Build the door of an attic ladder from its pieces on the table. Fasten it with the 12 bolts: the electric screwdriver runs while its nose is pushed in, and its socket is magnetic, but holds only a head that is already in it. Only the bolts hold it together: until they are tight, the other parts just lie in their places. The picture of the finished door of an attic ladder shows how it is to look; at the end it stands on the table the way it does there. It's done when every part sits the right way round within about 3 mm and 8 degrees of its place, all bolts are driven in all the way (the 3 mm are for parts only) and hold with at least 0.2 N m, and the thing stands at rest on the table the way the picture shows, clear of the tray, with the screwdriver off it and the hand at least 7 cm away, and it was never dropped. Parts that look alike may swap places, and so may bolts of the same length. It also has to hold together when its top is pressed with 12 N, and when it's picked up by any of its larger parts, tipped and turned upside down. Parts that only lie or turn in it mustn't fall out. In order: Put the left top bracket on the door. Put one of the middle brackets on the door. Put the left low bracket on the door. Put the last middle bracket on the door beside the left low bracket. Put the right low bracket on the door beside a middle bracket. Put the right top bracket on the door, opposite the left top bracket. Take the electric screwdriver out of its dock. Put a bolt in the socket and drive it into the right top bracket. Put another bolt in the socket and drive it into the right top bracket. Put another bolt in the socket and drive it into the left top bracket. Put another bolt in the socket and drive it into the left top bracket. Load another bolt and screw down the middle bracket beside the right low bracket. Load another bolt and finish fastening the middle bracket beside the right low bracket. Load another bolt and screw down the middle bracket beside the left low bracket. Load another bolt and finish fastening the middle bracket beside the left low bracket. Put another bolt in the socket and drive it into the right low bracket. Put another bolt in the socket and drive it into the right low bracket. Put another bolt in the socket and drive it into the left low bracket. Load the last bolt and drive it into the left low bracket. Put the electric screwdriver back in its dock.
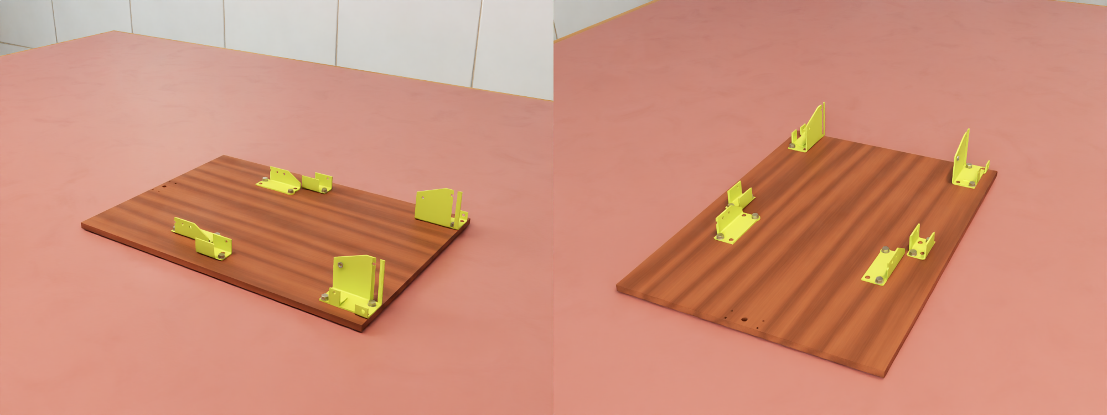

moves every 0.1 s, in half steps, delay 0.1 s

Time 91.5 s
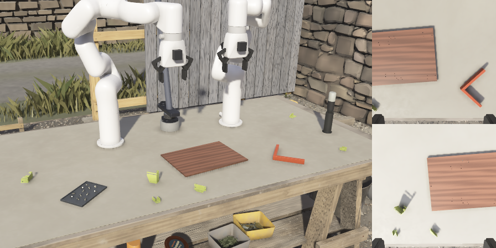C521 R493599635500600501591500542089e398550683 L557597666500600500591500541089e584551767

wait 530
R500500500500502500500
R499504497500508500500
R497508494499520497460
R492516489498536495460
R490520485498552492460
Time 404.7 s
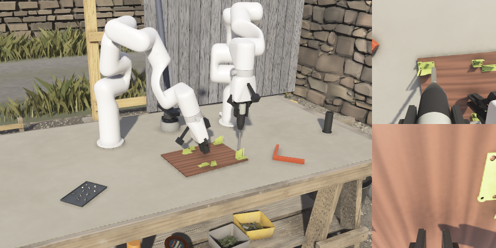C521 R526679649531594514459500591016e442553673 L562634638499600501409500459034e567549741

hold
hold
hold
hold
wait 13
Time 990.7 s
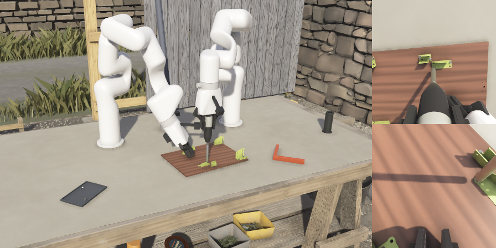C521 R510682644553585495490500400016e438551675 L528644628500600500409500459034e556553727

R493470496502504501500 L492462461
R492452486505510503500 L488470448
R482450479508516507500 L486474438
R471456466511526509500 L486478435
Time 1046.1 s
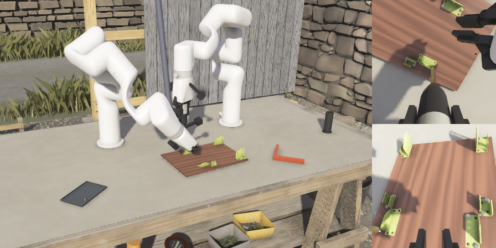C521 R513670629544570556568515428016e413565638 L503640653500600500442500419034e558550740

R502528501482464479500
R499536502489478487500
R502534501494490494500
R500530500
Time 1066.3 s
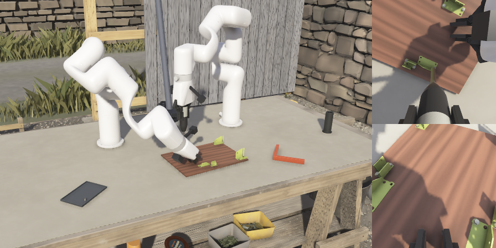C521 R513682629541570558581500442016e414573629 L504641653500600500440500420034e558549740

R491462500500504504500 L553458504502512501500
R481444497498510508500 L568464505502518501500
R458444493498518515500 L575464496500522500500
R440454490500526521500 L571468487500526500500
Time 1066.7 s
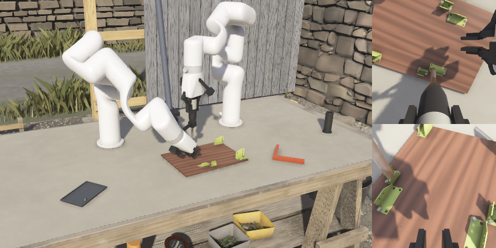C521 R509673629541573554577504436016e411564639 L517633653500600500431500427034e565548746

R418464482499534527500 L556466469500530500500
R408474481497540530500 L539466451500532500500
R415488485499538527500 L509472446501528498500
R425496486499534522500e583462623 L494478449501522498500
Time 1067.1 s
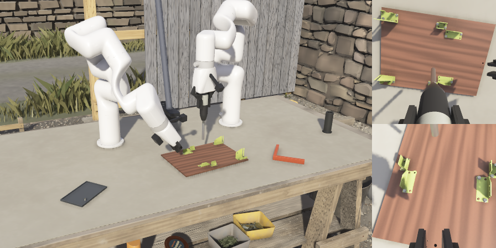C521 R492667625539582541555515418016e414551663 L525627645500600500417500444034e564548743

R435502489501530519500 L483478452500518500500
R430504482499534522500 L477480446497518501500
R418498471496544523500e599520598 L472482443498516499500
R405498461494552524500 L471486452500514500500
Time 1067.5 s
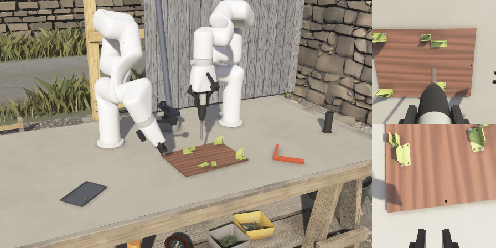C521 R476667620535589530528521406016e439551688 L520623634500600500411500455034e558551734

R409500459495554522500 L479488468500508500500
R410502452493556521500e537518527 L490492481499504502500
R413502450492556518500
R415502444490558518500e532514504 L499498497
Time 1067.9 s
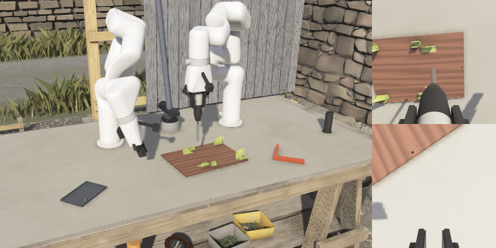C521 R458667611530595512486517402016e447555695 L517622630500600500409500459034e555553729

R417502438491560513500
R426502432489558512500e520506477
R427502425488560509500
R435502423486558508500e507500458
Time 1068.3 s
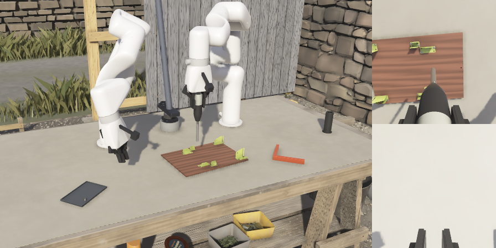C521 R441668598524597494446508416016e451556690 L517622629500600500409500459034e555553729

R434500418484560505500
R443502416483556502500e496500445
R441502408482558499500
R450508408483556498500e496508429
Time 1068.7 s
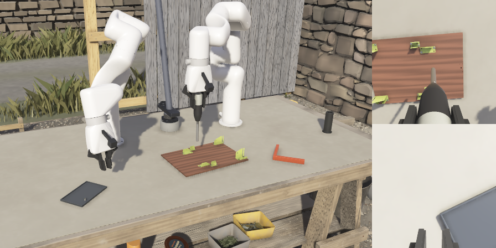C521 R428668581516596476416500446016e449555678 L517622629500600500409500459034e555553730

R451512407481554497500
R462524415482546495500e523530426
R465532423482542495500
R477538439487532495500
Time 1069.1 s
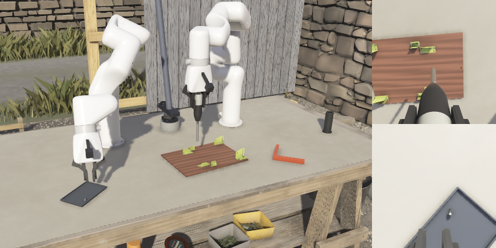C521 R418673563508592461402499478016e453561662 L517622630500600500409500459034e555553730

R486536456490520497500
R494532474494510499500
R501524487496504498500
R501512494e514514492
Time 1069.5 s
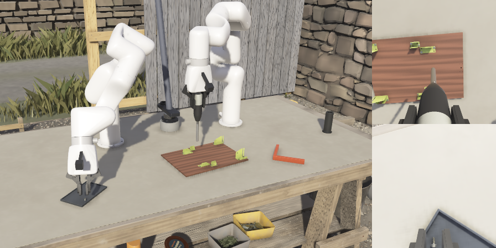C521 R416679557505590457401500489016e457568654 L517622629500600500409500459034e555553729

hold
hold
hold
hold
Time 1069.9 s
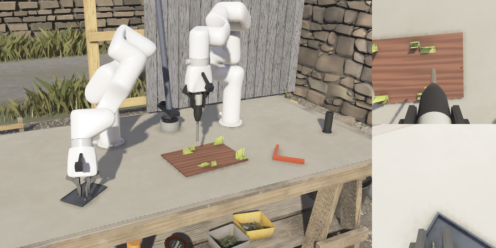C521 R416680557506590456401501489016e458569653 L517622629500600500409500459034e555553729

hold
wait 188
R500504500506500501495
R501512503517500502500
R500516504519498503500
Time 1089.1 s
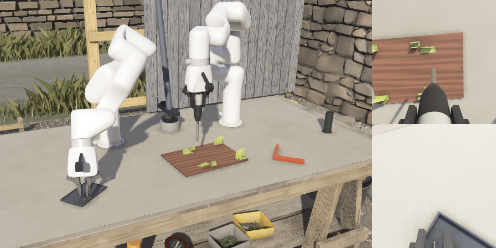C521 R416681557505591459401500489016e459570652 L517622629500600500409500459034e555553729

R498514504511500501505
R497510501
R500506500500500500500
hold
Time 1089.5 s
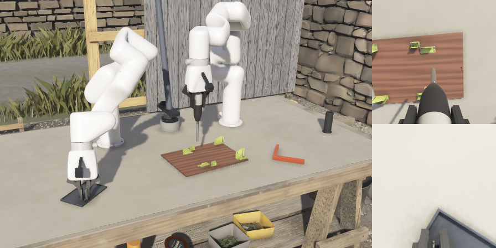C521 R416683557504594466401500489011e460572651 L517622629500600500409500459034e555553729

hold
R500500500500500500497
hold
hold
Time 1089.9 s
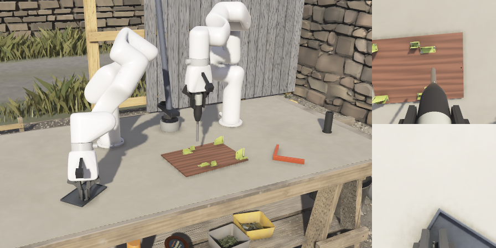C521 R416683557504594466401500488007e460572651 L517622629500600500409500459034e555553729

R497500501500500500497
R494500503
R491500504
R491500504
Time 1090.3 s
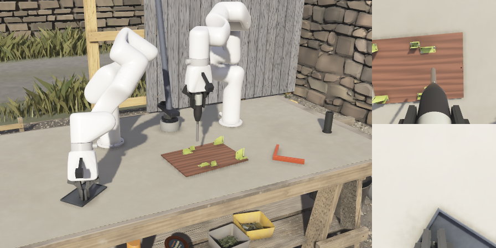C521 R415683558504594466401500488006e460572651 L517622629500600500409500459034e555553729

R495500502
R497500501500500500505
hold
R500500500
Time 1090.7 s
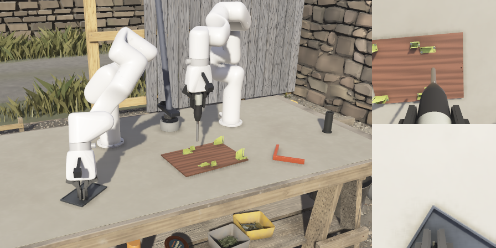C521 R414683558504594466401500488011e460571651 L517622629500600500409500459034e555553729

hold
R500498500500500500505
R500494500
R499488497
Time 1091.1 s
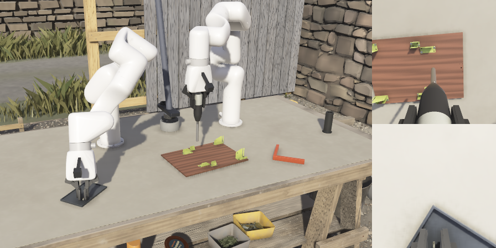C521 R414683558504594466401500488016e460571651 L517622629500600500409500459034e555553729

R500484496
R501484494
R501488494
R499496497
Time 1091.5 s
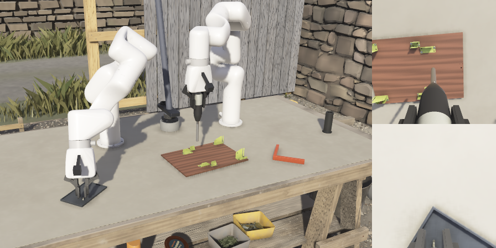C521 R414680557504594466401500488016e459570652 L517622629500600500409500459034e555553729

hold
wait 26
R500502500500500500493
R501506498500498500500
R503512499500494500500
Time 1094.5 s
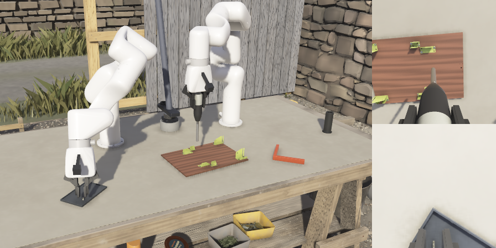C521 R414680557504594466401500488014e459571651 L517622629500600500409500459034e555553729

R503512499
R501512498
R498508495
R499508497
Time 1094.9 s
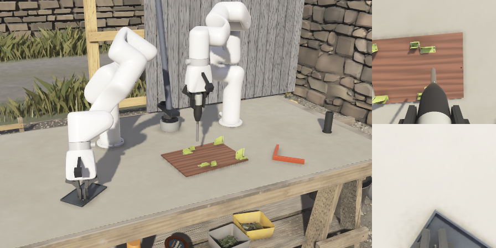C521 R415683556505594466401500486008e460572650 L517622629500600500409500459034e555553729

hold
R500504500
R498502499
hold
